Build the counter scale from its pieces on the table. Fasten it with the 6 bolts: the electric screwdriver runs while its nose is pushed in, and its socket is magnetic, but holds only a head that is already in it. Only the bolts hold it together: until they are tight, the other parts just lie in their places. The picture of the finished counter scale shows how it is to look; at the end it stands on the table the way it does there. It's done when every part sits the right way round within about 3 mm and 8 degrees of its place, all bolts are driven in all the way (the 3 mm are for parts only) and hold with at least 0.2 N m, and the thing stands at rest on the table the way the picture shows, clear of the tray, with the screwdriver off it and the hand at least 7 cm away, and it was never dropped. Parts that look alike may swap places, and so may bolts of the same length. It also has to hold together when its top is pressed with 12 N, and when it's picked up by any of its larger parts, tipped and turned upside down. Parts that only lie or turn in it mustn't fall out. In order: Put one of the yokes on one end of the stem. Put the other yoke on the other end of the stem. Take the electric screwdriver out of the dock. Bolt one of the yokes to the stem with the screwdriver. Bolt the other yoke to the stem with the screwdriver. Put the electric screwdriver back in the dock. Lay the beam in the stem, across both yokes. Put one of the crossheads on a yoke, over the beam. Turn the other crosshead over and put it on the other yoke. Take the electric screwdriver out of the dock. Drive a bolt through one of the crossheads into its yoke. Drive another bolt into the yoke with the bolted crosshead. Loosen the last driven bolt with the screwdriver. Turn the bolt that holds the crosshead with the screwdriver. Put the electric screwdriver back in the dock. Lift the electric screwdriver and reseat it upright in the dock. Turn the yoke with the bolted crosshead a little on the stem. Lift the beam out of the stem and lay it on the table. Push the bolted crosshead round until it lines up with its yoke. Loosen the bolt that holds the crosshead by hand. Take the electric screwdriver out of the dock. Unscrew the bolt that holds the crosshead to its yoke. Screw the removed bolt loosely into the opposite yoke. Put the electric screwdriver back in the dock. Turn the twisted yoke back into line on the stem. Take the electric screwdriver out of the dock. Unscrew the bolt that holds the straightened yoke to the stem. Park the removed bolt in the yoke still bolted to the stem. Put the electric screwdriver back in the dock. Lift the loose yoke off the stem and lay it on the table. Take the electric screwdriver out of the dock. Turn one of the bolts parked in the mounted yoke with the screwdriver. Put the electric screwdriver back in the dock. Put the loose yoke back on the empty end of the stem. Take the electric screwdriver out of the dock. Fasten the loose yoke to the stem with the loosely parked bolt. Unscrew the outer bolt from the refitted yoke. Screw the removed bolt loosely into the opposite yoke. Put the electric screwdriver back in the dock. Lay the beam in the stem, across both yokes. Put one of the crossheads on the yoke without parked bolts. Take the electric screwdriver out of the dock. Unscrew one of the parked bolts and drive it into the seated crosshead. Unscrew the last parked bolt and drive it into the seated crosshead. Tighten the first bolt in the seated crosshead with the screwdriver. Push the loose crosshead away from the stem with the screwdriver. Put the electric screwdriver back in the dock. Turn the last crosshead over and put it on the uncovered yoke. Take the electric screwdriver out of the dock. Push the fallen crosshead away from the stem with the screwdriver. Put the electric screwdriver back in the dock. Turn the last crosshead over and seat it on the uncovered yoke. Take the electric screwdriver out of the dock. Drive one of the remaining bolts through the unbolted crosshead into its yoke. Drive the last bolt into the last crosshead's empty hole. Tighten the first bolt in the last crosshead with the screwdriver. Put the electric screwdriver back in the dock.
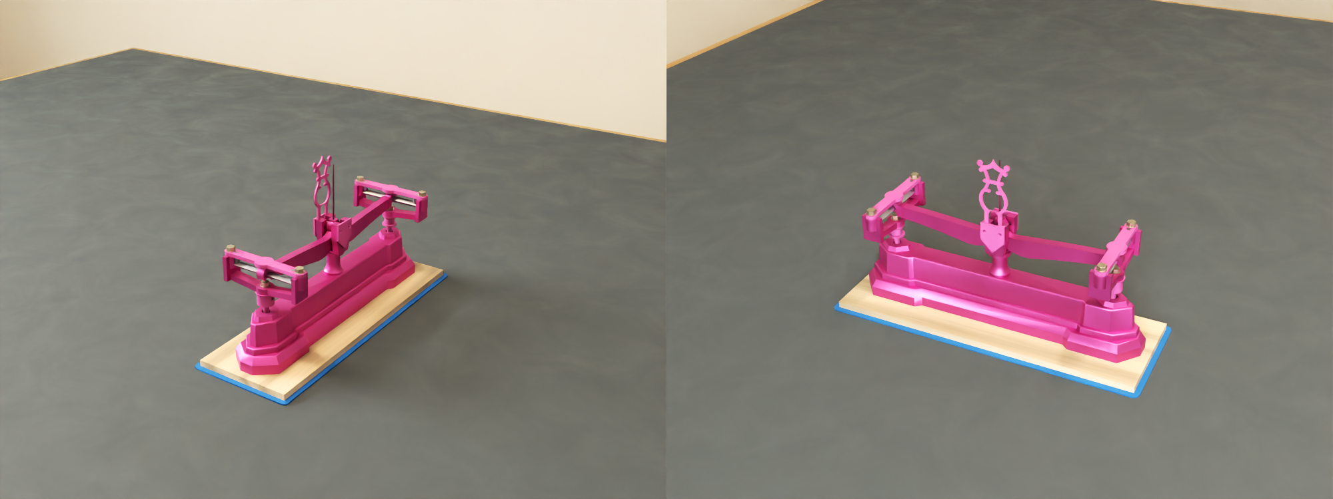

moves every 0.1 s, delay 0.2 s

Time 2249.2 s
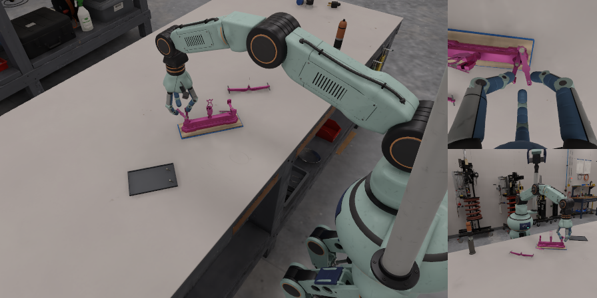C546 R459692477501600500401501512032t500476647i521512647m480512646e527603430

hold
hold
hold
hold
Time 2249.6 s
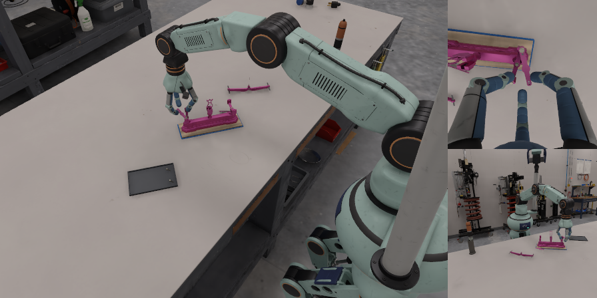C546 R459692477501600500401501512032t500476647i521512646m480512646e527603430

Ri499500500
hold
hold
hold
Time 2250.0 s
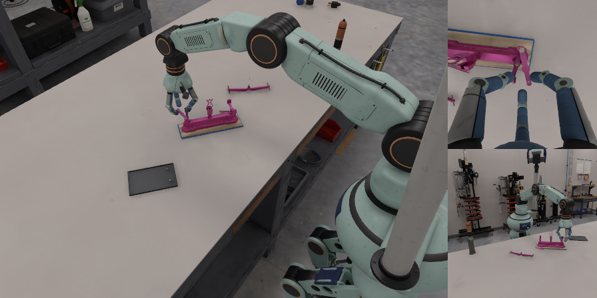C546 R459692477501600500401501512032t500476647i521512646m480512646e527603430

Rt500501499
hold
R501500500500501500500t500501500
hold
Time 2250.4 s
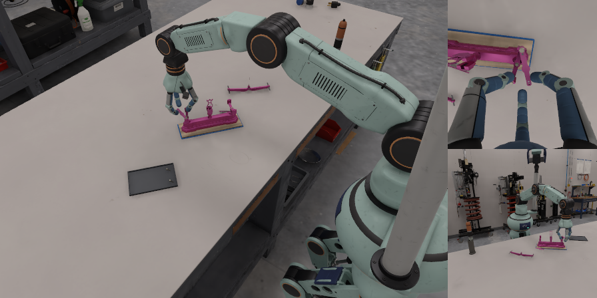C546 R459692477501600500401501512032t500476646i521512646m480512646e527603430

R501500500500501500500
Rt500501500
Ri500499500
hold
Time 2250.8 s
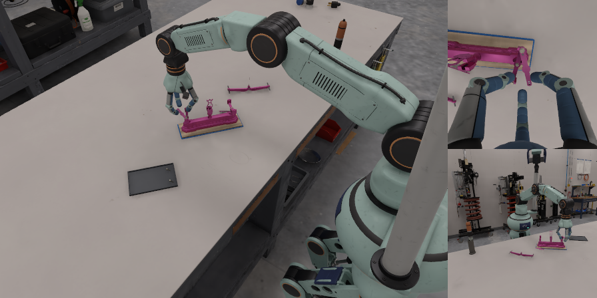C546 R460692477500600500401500513031t500476646i520512646m480512646e528603430

hold
hold
hold
Rt500499500i499498500
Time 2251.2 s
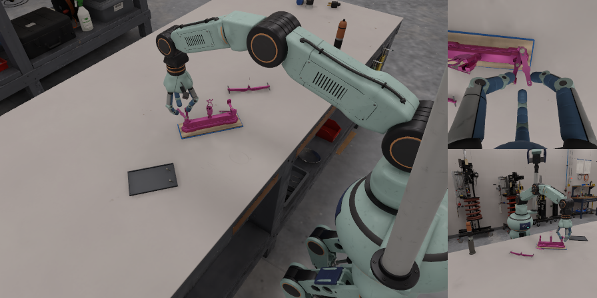C546 R460692477501600500401501513031t500477646i521512647m480512646e528603430

hold
hold
hold
hold
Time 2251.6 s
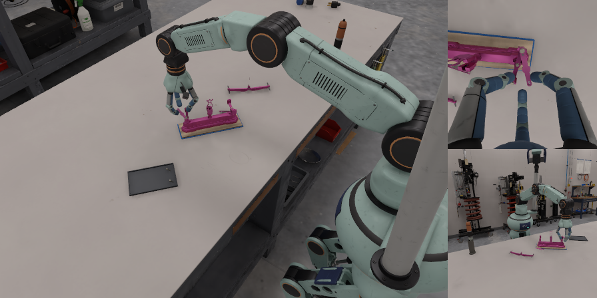C546 R460692477501600500401501513032t500476646i521512647m480512646e528603430

hold
hold
hold
hold
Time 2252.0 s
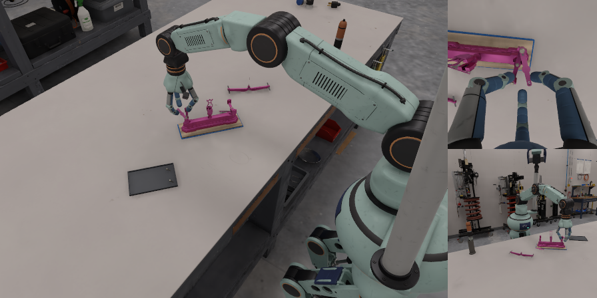C546 R460692477501600500401501513032t500476646i521512647m480512646e528603430

Ri500499499
hold
hold
hold
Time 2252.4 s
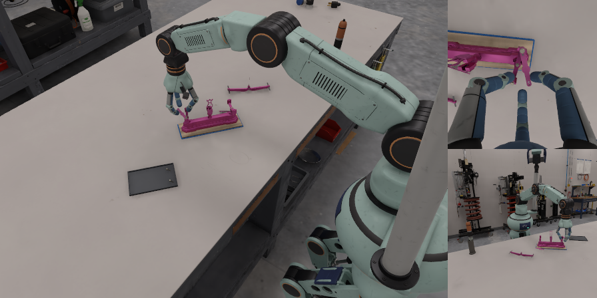C546 R460692477501600500401501513032t500476646i521511647m480512646e528603430

Ri499500500
hold
hold
hold
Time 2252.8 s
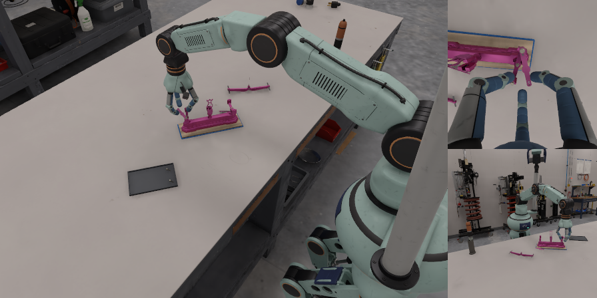C546 R460692477501600500401501513032t500476646i521512646m480512646e528603430

hold
hold
hold
hold
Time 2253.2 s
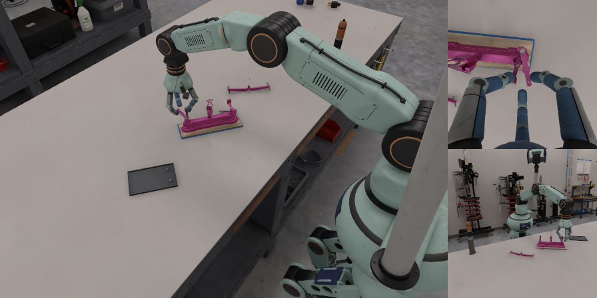C546 R460692477501600500401501513032t500476646i521512647m480512646e528603430

hold
hold
hold
hold
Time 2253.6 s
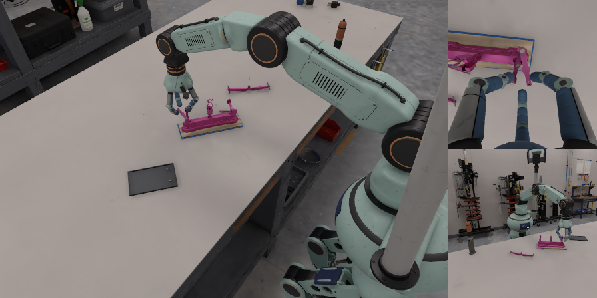C546 R460692477501600500401501513032t500476646i521512647m480512646e528603430

hold
hold
hold
Ri501500500
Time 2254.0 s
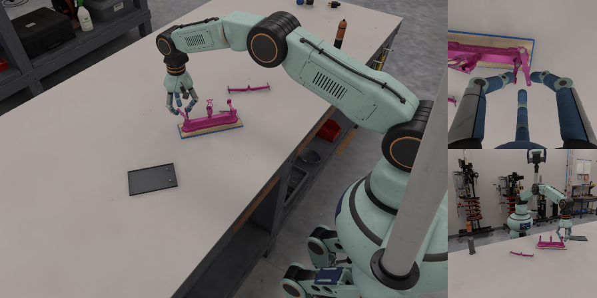C546 R460692477501600500401501513032t500476646i521512647m480512646e528603430

Ri501500500
Ri500501500
Ri499500500
hold
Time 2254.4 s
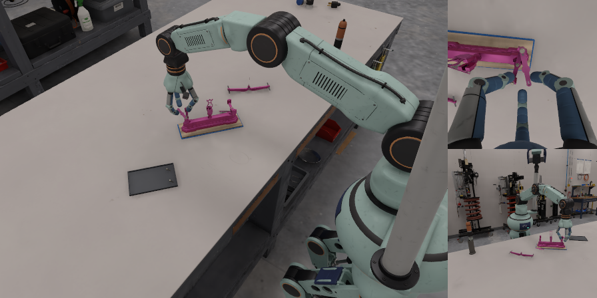C546 R460692477501600500401501513032t500476646i521512647m480512646e528603430

hold
hold
hold
hold
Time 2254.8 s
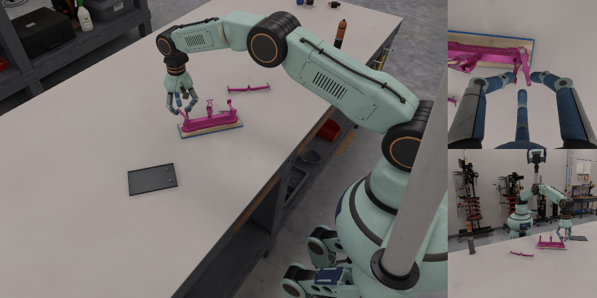C546 R460692477501600500401501513032t500476646i521512647m480512646e528603430

hold
hold
hold
hold
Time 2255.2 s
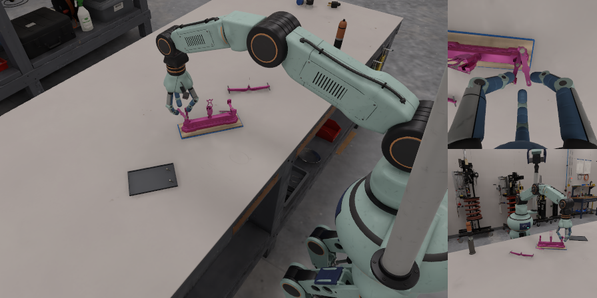C546 R460692477501600500401501513032t500476646i521512647m480512646e528603430

R499500500500499500500
R498500500500497500500
R497500499500494500500
R496500498500491501500
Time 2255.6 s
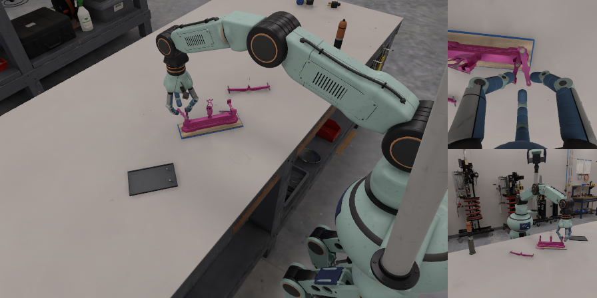C546 R460692477501600500401501512032t500476646i520512647m480512646e527603430

R496499497500490501500
R496499498500490500500t500502500
R495500498500489500500
R495500497500489500500
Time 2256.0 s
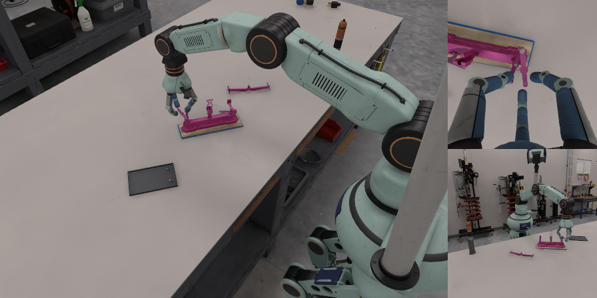C546 R458692476500600500400500498032t500475647i520512647m480512646e527604429

R496500497500490500500
R496500497500490500500
R496500497500489500500t500499500
R496501496500488500500
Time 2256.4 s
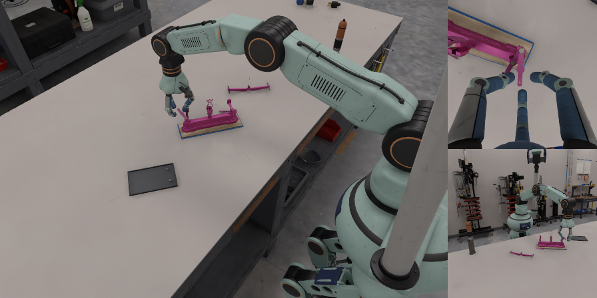C546 R456692475500600500402500482031t500477647i520512647m480512646e526605429

R496501495500487500500
R496500494500487500500
R496500494500486500500
R496500494501486500500t500502499
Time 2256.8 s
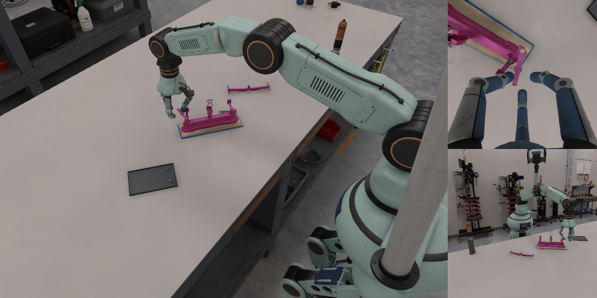C546 R455692474500600500406500466032t500475647i520512647m480512646e525606428

R497500494500487500500
R497500494500487500500
R497501495500488500500t500502500
R497500496500491500500
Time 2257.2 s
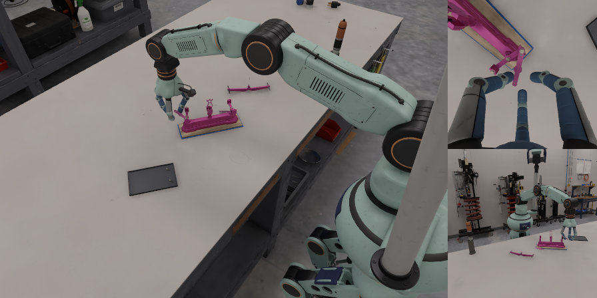C546 R453692471500600500416500446032t500475647i520512647m480512646e524605426

R498500497500494500500
hold
hold
Rt500503499
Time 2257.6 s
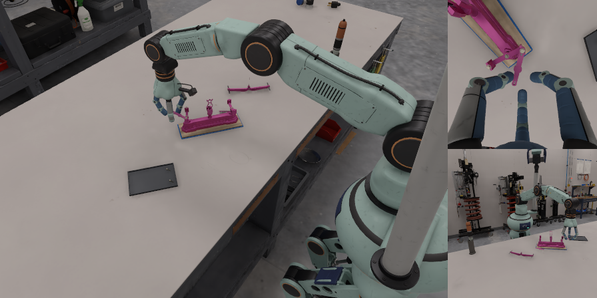C546 R452692469500600500423500436032t500475647i520512647m480512646e524605426

hold
hold
hold
Rt500504498
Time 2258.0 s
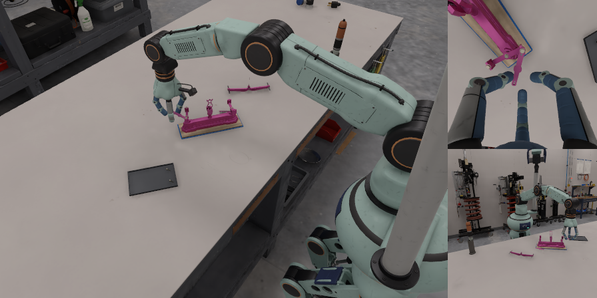C546 R452692469500600500424500436032t500475647i520512647m480512646e524605426

R500500500500501500500
R500500501500504500500
R501500503500507500500
R502500505500509500500
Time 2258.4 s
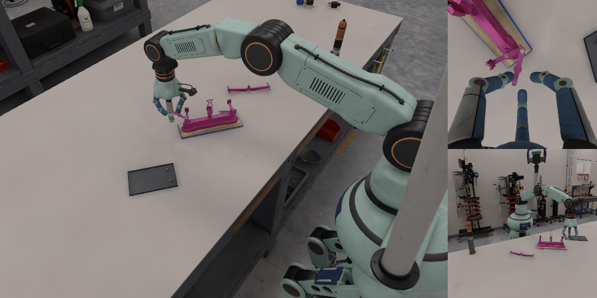C546 R452692469500600500423500436032t500475647i520512647m480512646e524605426

R503499505500510500500
R503499505500510500500
R503500505500511500500t500498501
R503500505500511500500
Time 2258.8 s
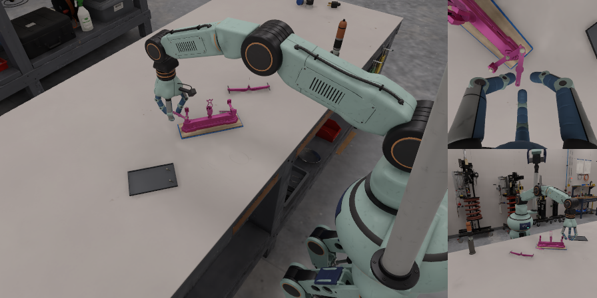C546 R453692471500600500415500448030t500478645i520512647m480512646e524606427

R503500504500511500500
R503500504500511500500
R503500504500509500500
R502500503500507500500
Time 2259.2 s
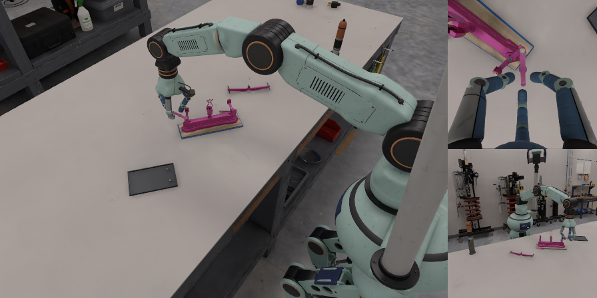C546 R454692473500600500408500461031t500477646i520512647m480512646e525606428

R501500501500505500500
hold
hold
hold
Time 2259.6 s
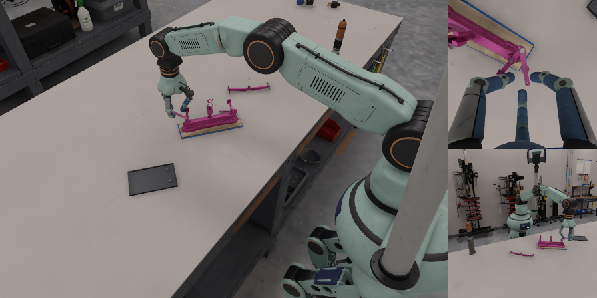C546 R455692474500600500404500472031t500477646i520512647m480512646e525606428

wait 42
R500500501
R500500501500501500500
R501501501500502500500
hold
hold
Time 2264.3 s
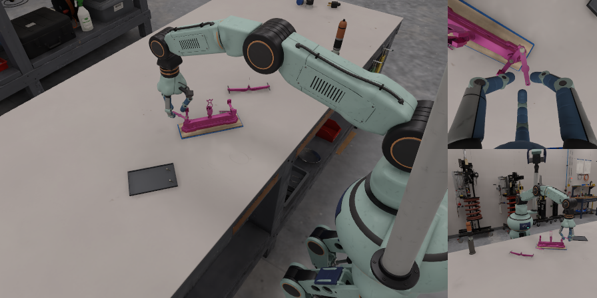C546 R455692474500600500403500474031t500477646i520512647m480512646e525606428

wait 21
R500500500500501500500
hold
R500499501500501500500
R500499501500501500500
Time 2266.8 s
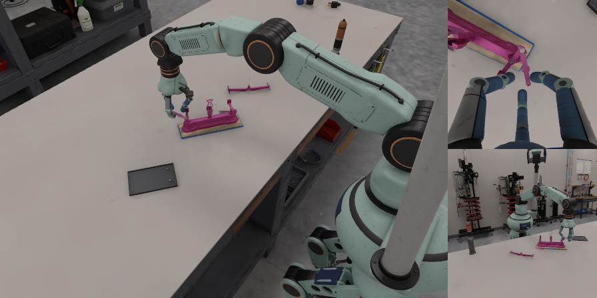C546 R455692475500600500403500475031t500477646i520512647m480512646e525606428

R501500501500501500500
R501500500500501500500
hold
Ri501500500
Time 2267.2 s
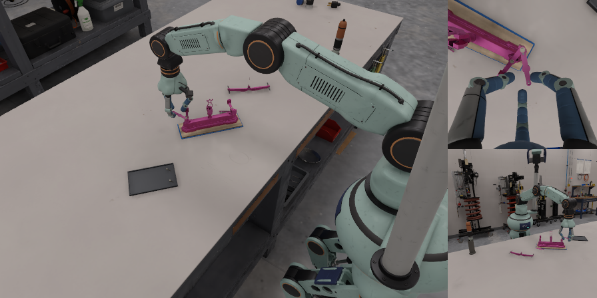C546 R455692475500600500403500476031t500477646i520512647m480512646e526606429

hold
hold
hold
hold
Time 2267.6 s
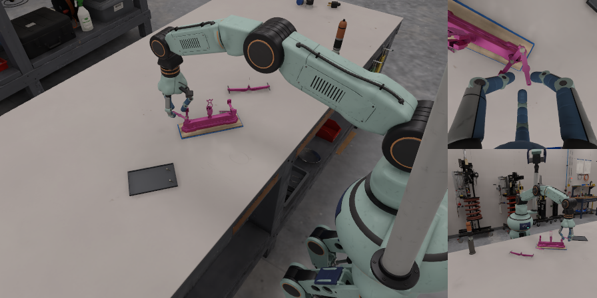C546 R455692475500600500403500476032t500477646i521512647m480512646e526605429

hold
hold
hold
hold
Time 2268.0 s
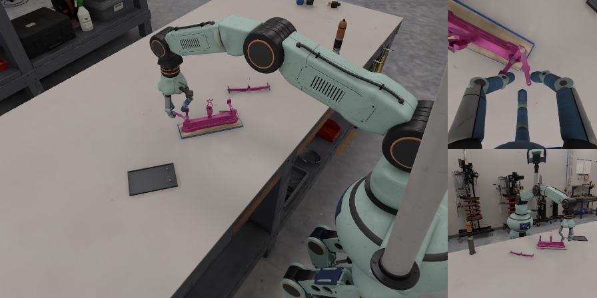C546 R455692475500600500403500476032t500477646i521512647m480512646e526605429

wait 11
R500500500500501500500
R500500501
R500500501500501500500
R501500501500501500500
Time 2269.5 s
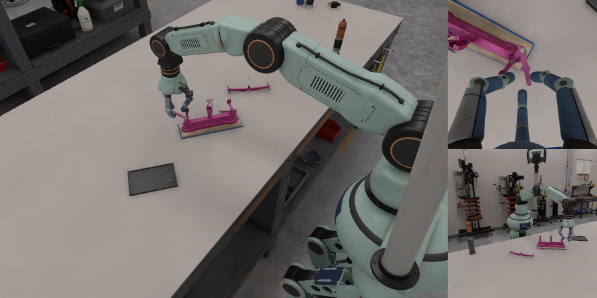C546 R455692475500600500403500477032t500477646i521512647m480512646e526606429

R501500500500501500500
R500500500i499500500
Ri499499500
hold
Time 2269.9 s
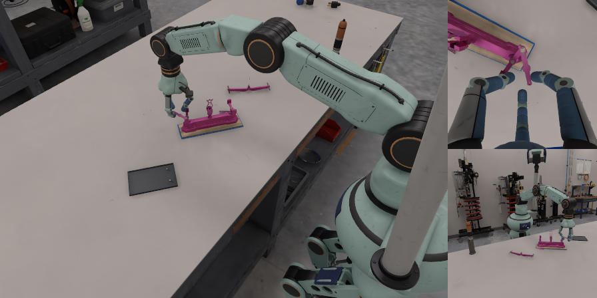C546 R456692475500600500402500479032t500477646i521513647m480512646e526606429

hold
hold
hold
hold
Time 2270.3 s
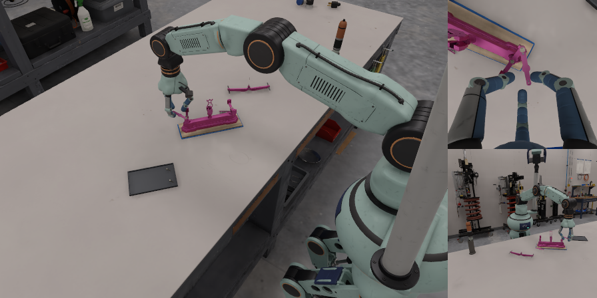C546 R456692475500600500402500479031t500477646i521512647m480512646e526606429

hold
hold
hold
hold
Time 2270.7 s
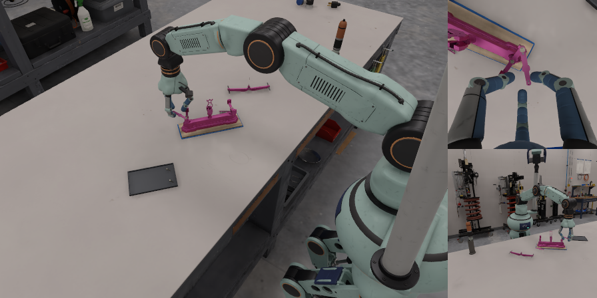C546 R456692475500600500402500479031t500477646i521512647m480512646e526606429

hold
hold
hold
hold
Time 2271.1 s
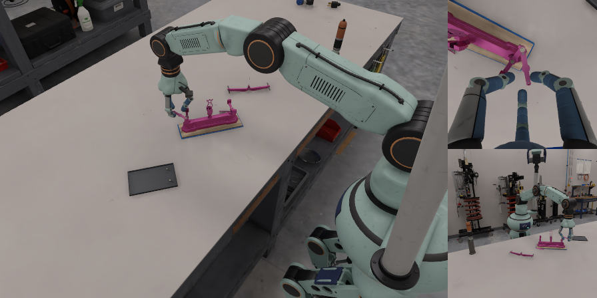C546 R456692475500600500402500479031t500477646i521512647m480512646e526606429

hold
hold
hold
hold
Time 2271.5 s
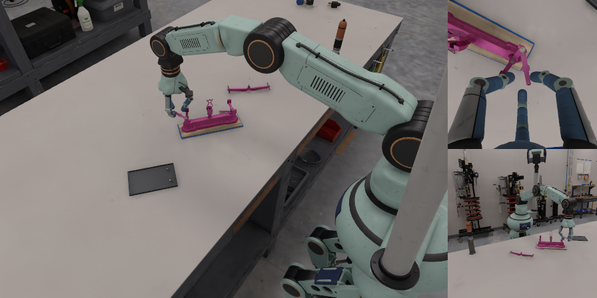C546 R456692475500600500402500479031t500477646i521512647m480512646e526606429

hold
hold
R500500500500501500500
R501500500500502500500
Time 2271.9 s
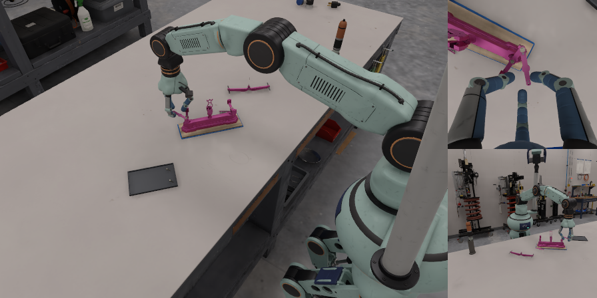C546 R456692475500600500402500479031t500477646i521512647m480512646e526606429

hold
hold
hold
hold
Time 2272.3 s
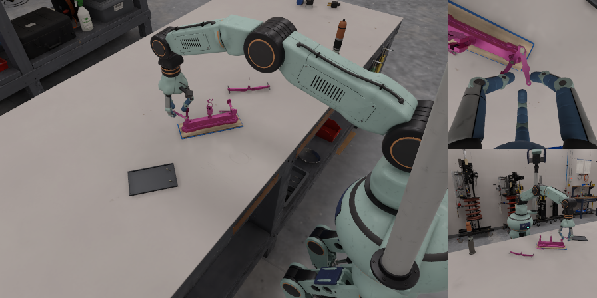C546 R456692475500600500402500480031t500477646i521512647m480512646e526605429

hold
hold
hold
hold
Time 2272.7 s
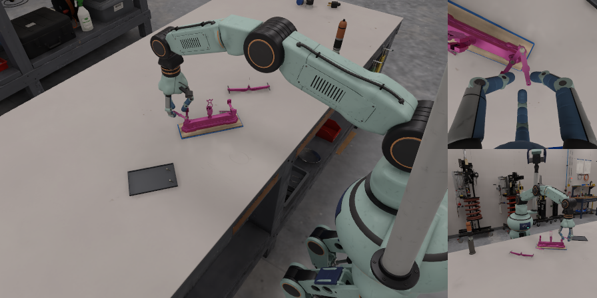C546 R456692475500600500402500480031t500477646i521512647m480512646e526605429

hold
hold
hold
hold
